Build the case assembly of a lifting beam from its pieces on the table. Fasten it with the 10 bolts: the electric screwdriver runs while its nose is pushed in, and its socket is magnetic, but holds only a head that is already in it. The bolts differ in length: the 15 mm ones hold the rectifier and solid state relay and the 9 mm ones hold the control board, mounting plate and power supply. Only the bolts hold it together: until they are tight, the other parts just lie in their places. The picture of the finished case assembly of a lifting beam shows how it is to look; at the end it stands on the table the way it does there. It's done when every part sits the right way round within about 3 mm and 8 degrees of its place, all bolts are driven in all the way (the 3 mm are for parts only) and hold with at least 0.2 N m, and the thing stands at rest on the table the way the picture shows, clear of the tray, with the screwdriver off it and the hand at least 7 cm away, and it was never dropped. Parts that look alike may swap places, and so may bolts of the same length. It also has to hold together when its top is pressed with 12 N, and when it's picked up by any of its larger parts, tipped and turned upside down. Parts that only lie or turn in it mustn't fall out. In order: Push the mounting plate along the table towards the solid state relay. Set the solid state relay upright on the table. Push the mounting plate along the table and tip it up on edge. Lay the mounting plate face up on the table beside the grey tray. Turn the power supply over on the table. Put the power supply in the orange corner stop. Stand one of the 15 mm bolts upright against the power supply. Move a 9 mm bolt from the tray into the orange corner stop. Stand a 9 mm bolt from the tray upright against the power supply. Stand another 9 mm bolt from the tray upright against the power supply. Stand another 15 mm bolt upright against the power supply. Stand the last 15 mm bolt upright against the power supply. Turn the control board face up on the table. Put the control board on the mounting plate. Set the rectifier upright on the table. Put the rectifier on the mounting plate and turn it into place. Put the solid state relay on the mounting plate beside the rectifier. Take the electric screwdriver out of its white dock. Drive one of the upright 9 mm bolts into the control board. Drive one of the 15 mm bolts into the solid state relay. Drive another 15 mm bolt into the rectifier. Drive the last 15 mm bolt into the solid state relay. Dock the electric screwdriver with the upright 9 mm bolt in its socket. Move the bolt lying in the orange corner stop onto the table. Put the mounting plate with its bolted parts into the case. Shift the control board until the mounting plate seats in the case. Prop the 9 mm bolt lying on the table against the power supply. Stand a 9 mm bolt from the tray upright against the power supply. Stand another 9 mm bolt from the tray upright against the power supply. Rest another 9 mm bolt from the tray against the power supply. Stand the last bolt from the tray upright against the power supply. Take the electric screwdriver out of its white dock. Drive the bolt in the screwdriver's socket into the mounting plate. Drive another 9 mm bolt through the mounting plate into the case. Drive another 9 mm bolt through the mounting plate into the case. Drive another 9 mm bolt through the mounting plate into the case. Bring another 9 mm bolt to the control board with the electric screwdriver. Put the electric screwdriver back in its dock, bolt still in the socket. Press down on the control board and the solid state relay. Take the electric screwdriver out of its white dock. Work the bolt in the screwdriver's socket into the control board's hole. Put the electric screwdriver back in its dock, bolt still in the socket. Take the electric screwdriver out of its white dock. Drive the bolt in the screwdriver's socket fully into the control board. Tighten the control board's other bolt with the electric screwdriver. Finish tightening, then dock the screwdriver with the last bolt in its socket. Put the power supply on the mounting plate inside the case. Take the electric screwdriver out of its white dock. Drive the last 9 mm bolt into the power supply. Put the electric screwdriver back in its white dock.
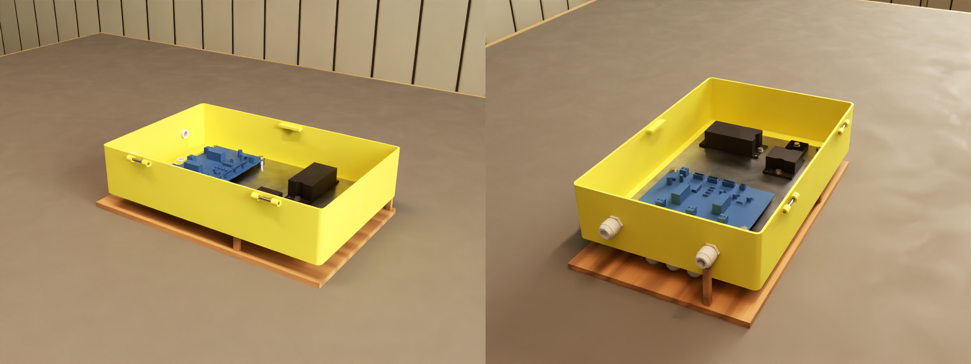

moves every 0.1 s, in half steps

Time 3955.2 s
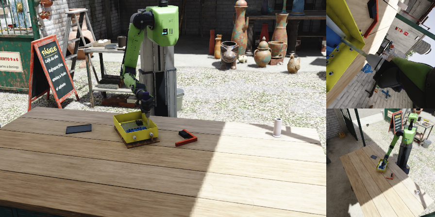C521 R468656656465511407594507466000t537565602i520534572m505534572r491530567e440641778

hold
hold
hold
hold
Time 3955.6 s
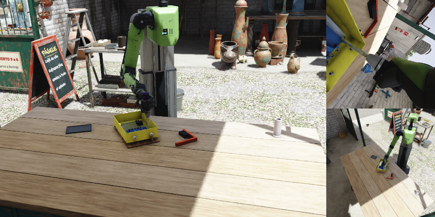C521 R468656656465511407594507466000t537564603i520534572m505534572r491530567e440641778

hold
hold
Rm501509480
hold
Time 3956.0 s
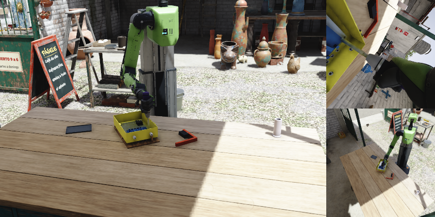C521 R468656656465511407594507466000t537564603i520534572m505534572r491530567e440641777

hold
hold
Rt497510494
hold
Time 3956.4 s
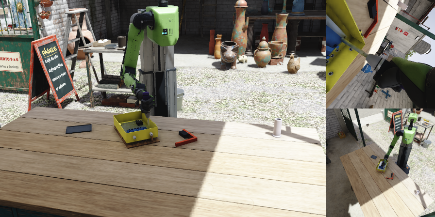C521 R468656656465511407594507466000t537564603i520534572m506534572r491530567e440641777

hold
hold
hold
Rr498513485
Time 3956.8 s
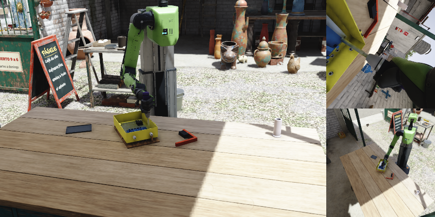C521 R468656656465511407594507466000t537564603i520534572m506534572r491530567e440641777

hold
hold
Rm500510480
hold
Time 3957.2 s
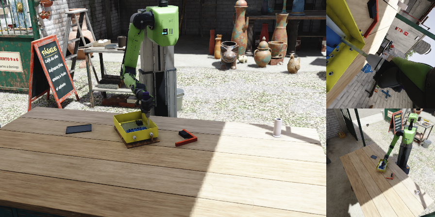C521 R468656656465511407594507466000t537564603i519535572m506533571r491530567e440641777

hold
Rm500510481r499513485
hold
hold
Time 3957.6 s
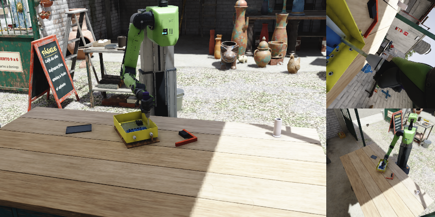C521 R468656656465511407594507466000t537564603i519535572m505533571r491530567e440641777

hold
hold
hold
Rm500510482
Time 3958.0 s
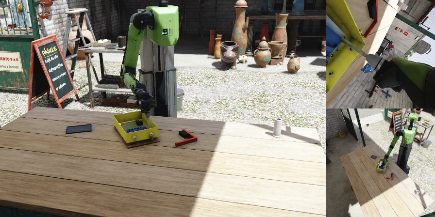C521 R468656656465511407594507466000t537565603i519535572m505533571r491530567e440641777

Rt497510493
hold
hold
Rm501511482
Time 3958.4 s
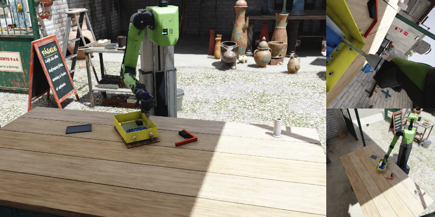C521 R468656656465511407594507466000t537565602i519535573m505533571r491530567e440641777

hold
hold
hold
Rm500511483
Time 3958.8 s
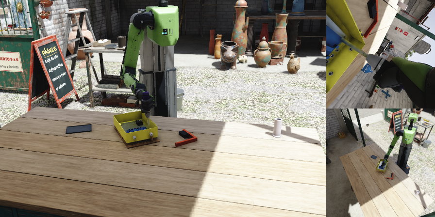C521 R468656656465511407594507466000t537565602i519535573m506533571r491530567e440641777

Rt497509495
hold
hold
hold
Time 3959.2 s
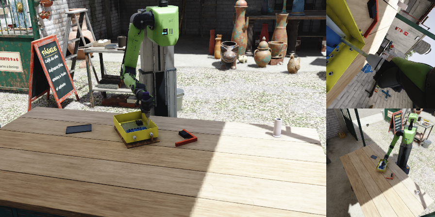C521 R468656656465511407594507466000t537565602i519535573m506534571r491530567e440641777

hold
hold
hold
hold
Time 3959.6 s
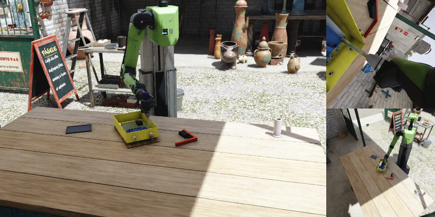C521 R468656656465511407594507466000t537565602i519535573m506534571r491530567e440641777

hold
hold
hold
hold
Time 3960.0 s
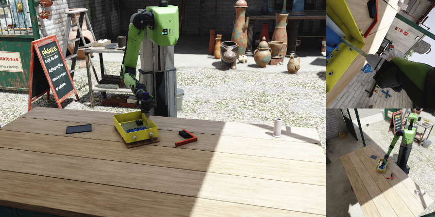C521 R468656656465511407594507466000t537565602i519535573m506534571r491530567e440641777

Rr499513485
hold
hold
hold
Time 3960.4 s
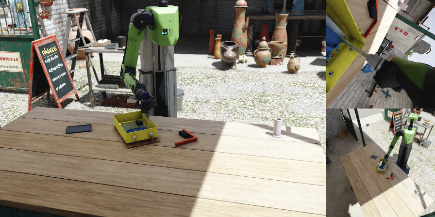C521 R468656656465511407594507466000t537565602i519535573m506534571r491530567e440641777

Rm500511484
hold
hold
hold
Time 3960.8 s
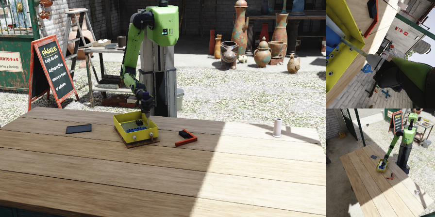C521 R468656656465511407594507466000t536565602i519535573m505534572r491530567e440641777

hold
hold
hold
hold
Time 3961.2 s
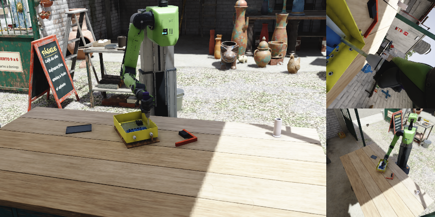C521 R468656656465511407594507466000t536565602i519535573m505534572r491530567e440641777

hold
hold
hold
hold
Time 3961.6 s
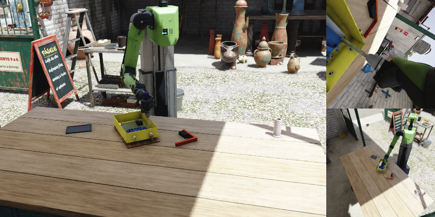C521 R468656656465511407594507466000t536565602i519535573m505534572r491530567e440641777

Rt497510494i503510482
hold
Rr499513484
hold
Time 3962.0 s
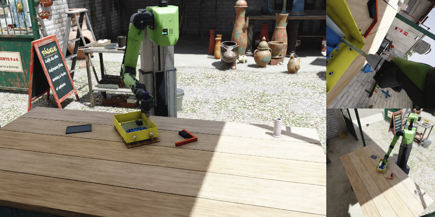C521 R468656656465511407594507466000t537565603i520535573m505534572r491530567e440641777

hold
hold
Rt497510493
hold
